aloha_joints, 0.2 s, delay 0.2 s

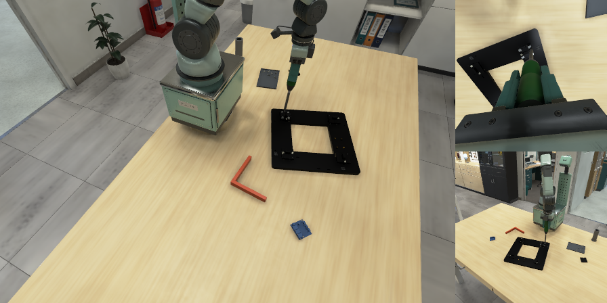R joints -9 21 23 135 -18 27 37, 285 134 212, -1 0 -100, -18 98 0, 34. Camera 394 -654 743, -26 55 -79, 91 42 -1
[-0.160, 0.369, 0.409, 2.355, -0.311, 0.476, 0.646, 0.36]

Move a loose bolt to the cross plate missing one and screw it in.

[-0.171, 0.386, 0.396, 2.355, -0.325, 0.461, 0.657, 0.00]
